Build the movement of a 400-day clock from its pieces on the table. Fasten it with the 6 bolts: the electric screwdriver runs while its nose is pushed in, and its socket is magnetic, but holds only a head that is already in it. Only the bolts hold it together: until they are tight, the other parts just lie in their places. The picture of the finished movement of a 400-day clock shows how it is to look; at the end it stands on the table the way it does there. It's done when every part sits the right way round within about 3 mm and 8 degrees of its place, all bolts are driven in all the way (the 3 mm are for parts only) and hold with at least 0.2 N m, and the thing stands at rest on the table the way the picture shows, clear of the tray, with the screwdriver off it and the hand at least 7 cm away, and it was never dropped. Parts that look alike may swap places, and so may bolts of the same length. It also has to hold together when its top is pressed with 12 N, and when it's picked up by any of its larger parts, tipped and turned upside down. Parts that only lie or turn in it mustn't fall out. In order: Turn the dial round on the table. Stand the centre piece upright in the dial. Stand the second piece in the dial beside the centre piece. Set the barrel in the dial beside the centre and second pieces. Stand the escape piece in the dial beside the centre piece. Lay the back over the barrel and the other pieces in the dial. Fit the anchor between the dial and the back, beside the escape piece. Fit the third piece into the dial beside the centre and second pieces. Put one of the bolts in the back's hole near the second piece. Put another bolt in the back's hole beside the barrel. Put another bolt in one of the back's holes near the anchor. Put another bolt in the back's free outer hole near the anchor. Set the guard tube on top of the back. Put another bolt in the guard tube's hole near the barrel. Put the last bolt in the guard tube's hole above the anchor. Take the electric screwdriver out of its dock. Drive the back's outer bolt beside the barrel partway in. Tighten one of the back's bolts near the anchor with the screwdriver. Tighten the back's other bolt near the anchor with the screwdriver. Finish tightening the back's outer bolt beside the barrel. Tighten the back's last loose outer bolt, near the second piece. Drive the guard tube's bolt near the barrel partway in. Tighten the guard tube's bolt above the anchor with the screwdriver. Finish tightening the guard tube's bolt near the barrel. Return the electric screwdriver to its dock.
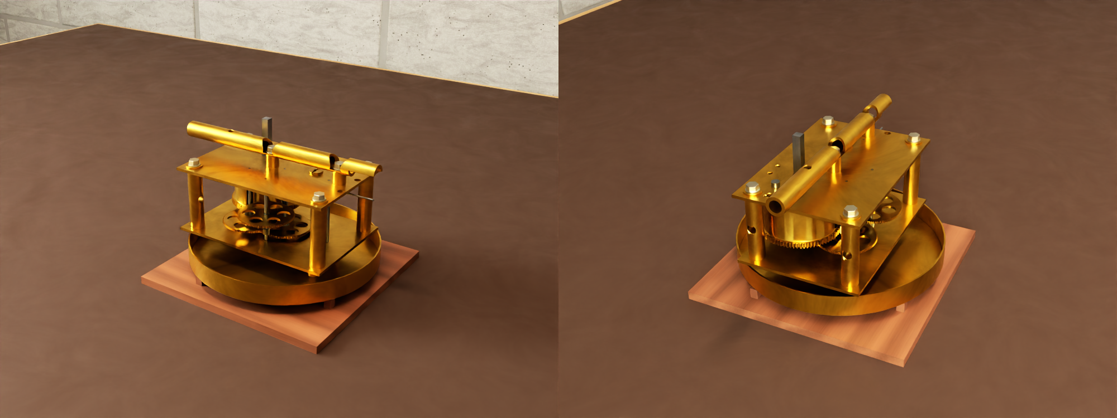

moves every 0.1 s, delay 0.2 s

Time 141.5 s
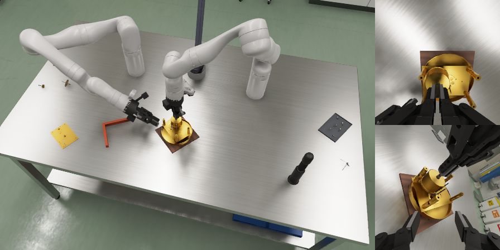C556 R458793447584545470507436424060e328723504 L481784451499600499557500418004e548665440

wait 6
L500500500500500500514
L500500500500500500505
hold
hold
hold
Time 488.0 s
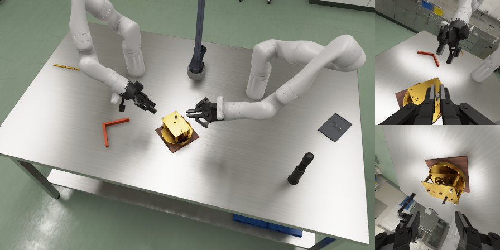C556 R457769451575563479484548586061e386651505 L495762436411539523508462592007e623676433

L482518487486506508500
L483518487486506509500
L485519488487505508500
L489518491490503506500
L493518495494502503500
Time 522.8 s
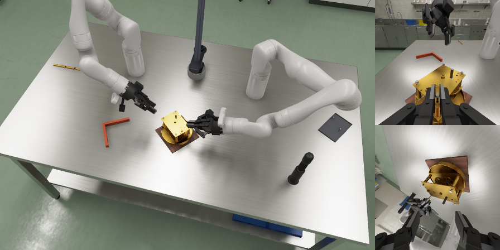C556 R457769451575563479484548586061e386651505 L497782437408530525526499597007e633711418

hold
hold
hold
hold
Le510513502
hold
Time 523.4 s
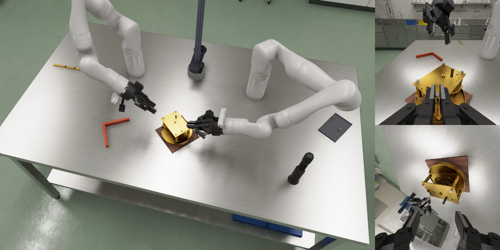C556 R457769451575563479484548586061e386651505 L497782436408530525526499597007e633711418

hold
L500500500
hold
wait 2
L500502500
L500504500
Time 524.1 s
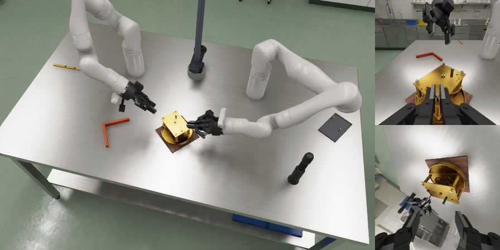C556 R457769451575563479484548586061e386651505 L497782436408530525526499597007e635715419

hold
hold
L500500499
hold
hold
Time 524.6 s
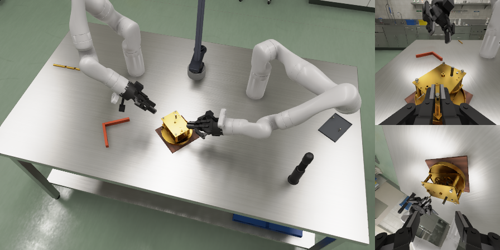C556 R457769451575563479484548586061e386651505 L497783436408530525526499597007e635716418

hold
L500502500
L500503500
hold
L500501500500500500515
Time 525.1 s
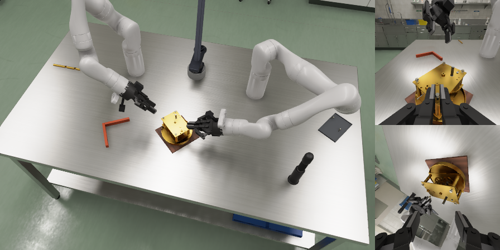C556 R457769451575563479484548586061e386651505 L497784436408530525526499597007e635716418

L500500500500500500506
hold
hold
hold
hold
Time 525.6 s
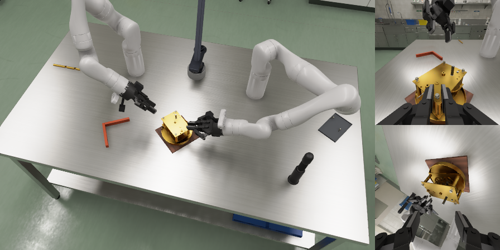C556 R457769451575563479484548586061e386651505 L497784436408530525526499597013e635717418

hold
hold
hold
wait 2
Le515525504
hold
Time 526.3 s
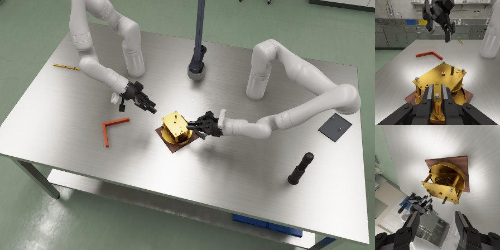C556 R457769451575563479484548586061e386651505 L497784436408530525526499597013e635717418

L500500499
hold
hold
hold
hold
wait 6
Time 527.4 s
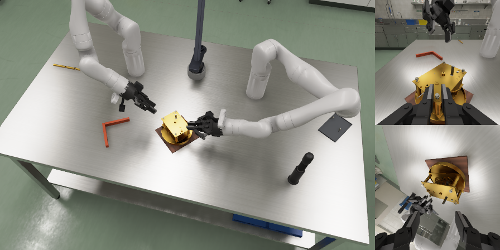C556 R457769451575563479484548586061e386651505 L497784436408530525526499597013e639723419

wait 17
R499500500500500501490
R494501505498498502500 L500498500
R486501511495495504500 L500495500
R478502517492492507500 L500488500
R474502521491489508500 L500482500
R472503523490488509500 L500482500
R470503524490488509500 L500487501
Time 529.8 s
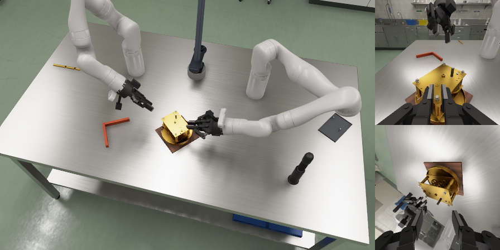C556 R451770455572566479476552582051e386649510 L497782436408530525526499597013e639721420

R470503525491488509500 L500493500
R469504526491487509500
R470504526491486510500
R469503526491486510500
R468503526491486509500
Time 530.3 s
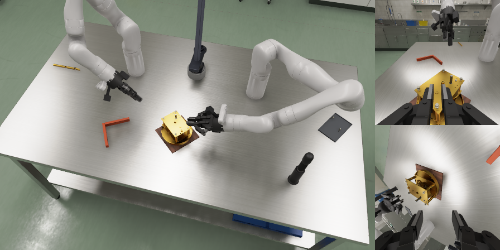C556 R436771467565573481451560563051e387645521 L497776436408530525526499597013e639715421

R468503526492486509500
R469504526492485509500
R469504526492485509500
R468503525493485509500
R468503525493485509500
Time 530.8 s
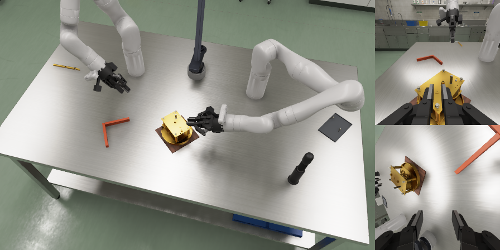C556 R419773480557581484428558538051e390641532 L497776436408529525526499597013e639715421

R468503525494485509500
R469503526494484509500
R468503525494484509500
R468504526494484509500
R470503524495485508500
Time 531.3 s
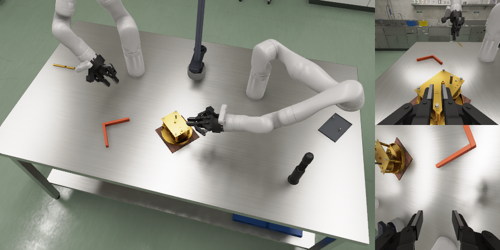C556 R402774493548587486413549508051e393640539 L497776436408529525526499597013e639716421

R472503522496485507500
R471503523496485508500
R469503525496484508500
R468502525496484508500
R468503525496483508500
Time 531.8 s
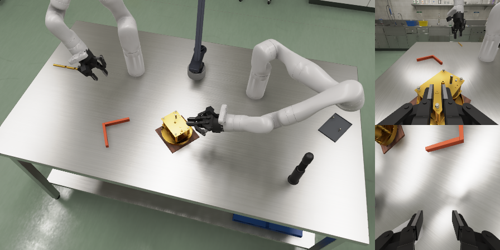C556 R386776505538592489409535479051e393639544 L497776436408529525526499597013e639716421

R469503524497483508500e496501511
R469503524498483508500
R469503524498483508500
R468503525498483507500
R469503525498483507500
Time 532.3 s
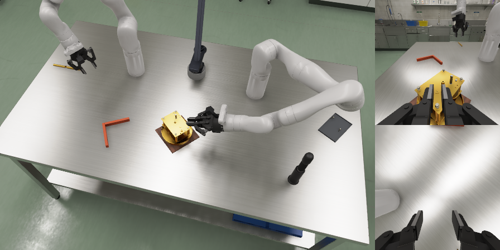C556 R369777518528596493416520450051e392640549 L497776436408529525526499597013e639715421

R468503525498483507500
R468503526499483507500
R468502526499483507500
R469502526500482507500
R469503525500482507500
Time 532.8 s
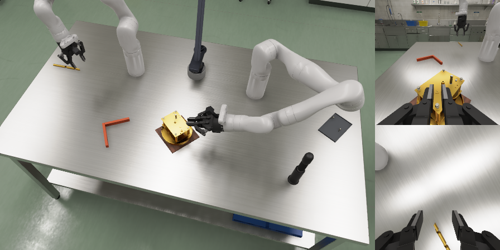C556 R352779531517598495434508425051e388641554 L497776436408529525526499597013e639715421

R470503524501483507500
R470502524501484507500
R471501523501484507500
R473502522501485506500
R480502516501489504500
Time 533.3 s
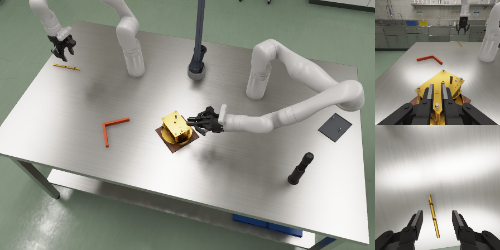C556 R336780544506600499460501408051e385643560 L497776436408529525526499597013e639715421

R487501510501493503500
R495500504
R498500501
hold
hold
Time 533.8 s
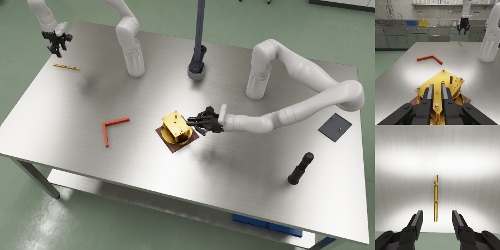C556 R327780551500600500477500403051e382644564 L497776436408530525526499597013e639715421

hold
hold
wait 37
R497504501500500500472
R492510503
R486518505
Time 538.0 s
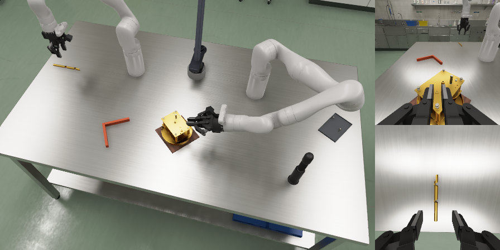C556 R327780551500600500477500403051e382644564 L497776436408530525526499597013e639715421

R481523506500501500500
R479526507
R477527507
R478527507
R480527506
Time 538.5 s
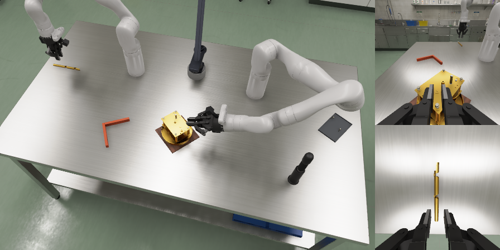C556 R318791554500600500476500403023e371651567 L497776436408530525526499597013e639715421

R485524505500501501500
R491522504
R496518502
R498515500
R500510500
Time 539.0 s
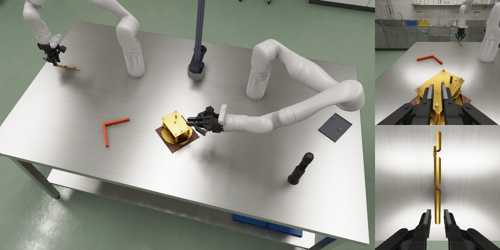C556 R310804556500600500475500403023e358660569 L497776436408530525526499597013e639715421

R500506500
R500502500501500500478
hold
hold
hold
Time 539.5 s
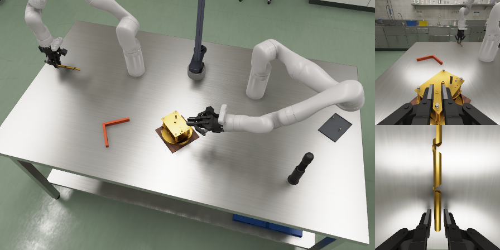C556 R310808556500600501475501403013e354663569 L497776436408530525526499597013e639715421

hold
hold
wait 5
Re501503514
hold
hold
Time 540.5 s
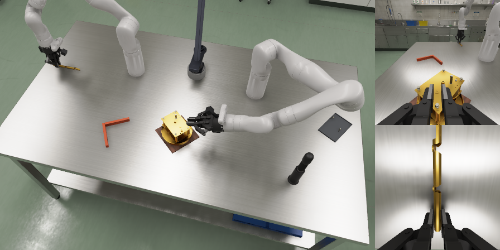C556 R310808556499600501475501403011e354663568 L497776436408530525526499597013e639715421

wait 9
R500500500
hold
hold
R500499500 L501499500501500500511
R500494500 L504496497504499499500
R501488499 L508492493509497497500
R506484494499498499500 L511488489513496496500
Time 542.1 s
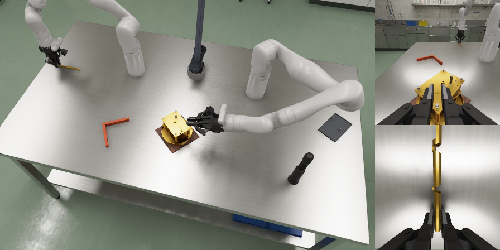C556 R310808556500600501475501403011e354664572 L497776436408529525526498597013e639715421

R514483487499496498500 L513485488516495495500
R523486477499493497500 L514485487516495495500e494462513
R531488469499491496500 L512486488515495495500
R535491465499490495500 L511486488515495495500
R535491465498490496500 L511486486515495495500
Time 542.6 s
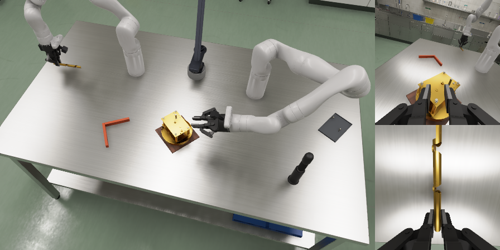C556 R316801551501600500481500402011e360659571 L503770431408530525517474595024e638700426

R537492464498489495500 L511485484515495495500
R538492462497489495500 L510486485516495495500
R537491462497489495500 L508486484516495496500
R538492462497489495500 L506487483515495496500
R539491461497489495500 L503489483514496495500
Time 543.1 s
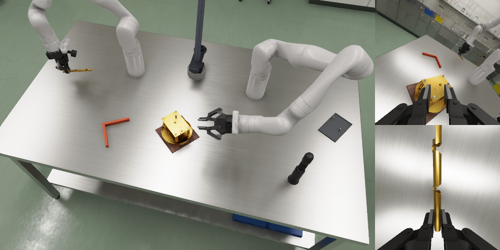C556 R335796532509600498500498400011e365653564 L509762424408532525505448585024e633685433

R539491462497489495500 L499490484514496496500
R539491462496489495500 L495493485513496496500
R539492462496489495500 L491496487512496496500
R538492462496490495500e500498484 L484499490512495496500
R538492463496490495500 L481502493514495496500
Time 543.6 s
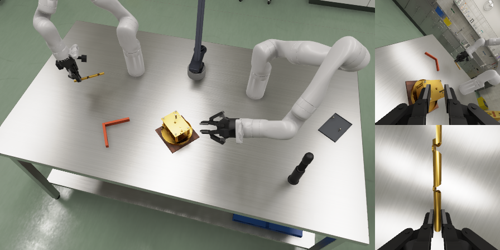C556 R356792512518598496519492402011e368651557 L510757415409532525493427568024e626678434

R538491462495489495500 L479505497515494495500
R538491461495489495500 L478507501515494495500
R539492460495489495500 L477508504515494495500
R539492460495490495500 L478508504516494495500
R539491461495490495500 L479507505515494495500
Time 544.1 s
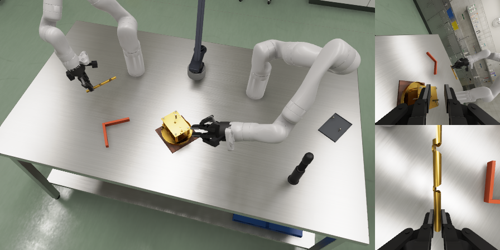C556 R376787493527596493537483409011e368650548 L500758412409533525482413547024e616677429

R538491461495489496500 L481507506514494495500
R539491461494489496500 L482508507514494495500
R540491461494490496500 L482508507513495496500
R539491461494490496500 L486506506510496497500
R539492462494490496500 L491504503506497498500
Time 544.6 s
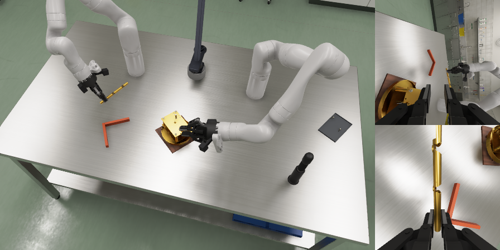C556 R397783472535593491552473419011e365653536 L489762415409534525470406519024e607678425

R538491463494490496500e497509471 L496502501503498499500
R538490463494490496500
R537490462494491496500
R538491462493491496500
R538491462493490496500
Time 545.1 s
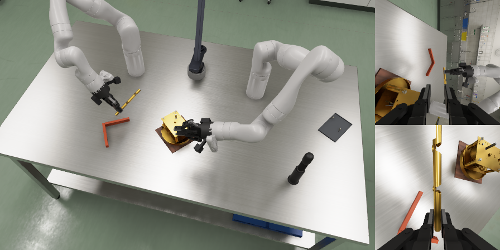C556 R418778453543590489564461433011e363657521 L485765416409534525467406507024e604679423

R538491462493490496500
R538490461493491496500
R539490461492491497500
R538490462492491497500e512513467
R538491463493492497500
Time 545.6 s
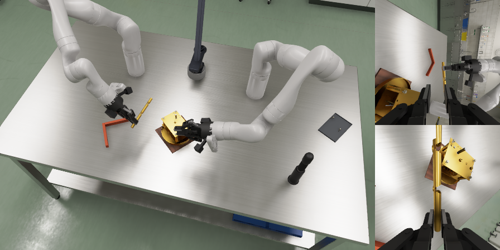C556 R438773433551585487571450450011e363665503 L485764416409534525467406507024e604678423

R536492463493492496500
R536492464492492496500
R534492465492492497500
R533492468493493498500
R524495476495495498500
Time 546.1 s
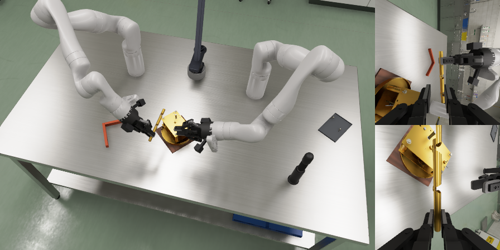C556 R458769414558580485574440469011e369674485 L485764416409534525467406507024e604678423

R514497485497498498500
R505498493498500499500
R502499498
hold
hold
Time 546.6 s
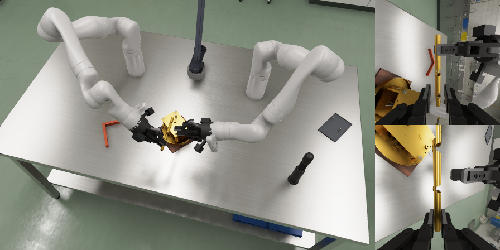C556 R469766403562577484574436480011e374680476 L485764416409534525467406507024e604678423

hold
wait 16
L498501501
L494502502500500499500
L489503504
L486504504500501498500
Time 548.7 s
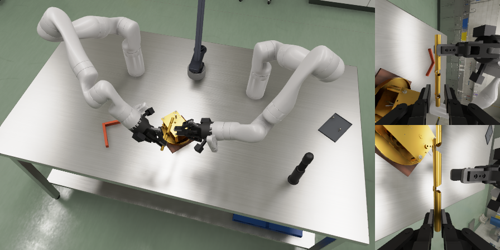C556 R469766403562577484574436480011e374679476 L485765416409534524467406507024e604679423

L487505504
L490504503499500499500
L492503502
L492503503
L494502502
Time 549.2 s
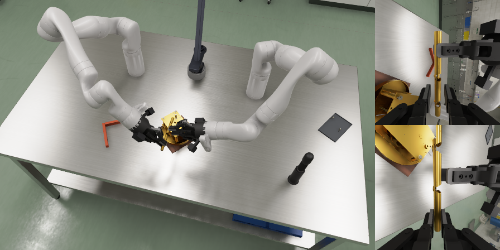C556 R469766403562577484574436480011e374679476 L479767418410536525465407508024e599679422

L497501501500500500476
L499500500
hold
hold
hold
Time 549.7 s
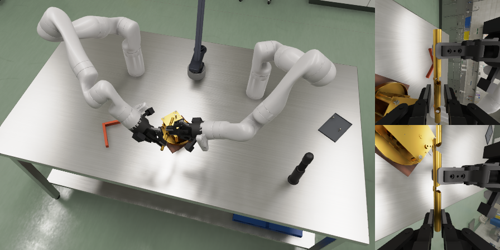C556 R469766403562577484574436480011e374679476 L476767419410536525465407508014e597680421

hold
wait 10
R500500500500500500514
R500499500500500500511
hold
hold
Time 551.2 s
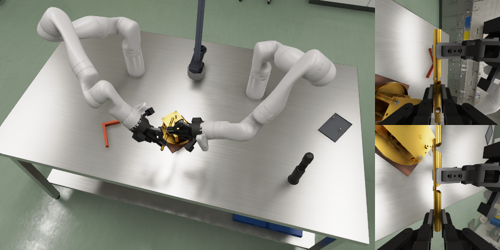C556 R469766403562577484574436480022e374679476 L476768419410536525465407508011e597680421

hold
R499500500
R498498501
R495494501
R492490503
R487486506500500501500
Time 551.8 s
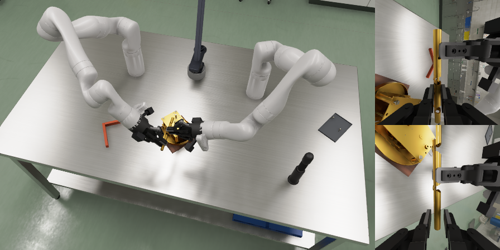C556 R468765403562577484574436480023e374679476 L476768419410536525465407508011e597680421

R482483512501499503500
R476482521502500507500
R473484531503500510500
R470485537504500512500 L500500501497501499500
R469487539504500513500 L500501502493503498500
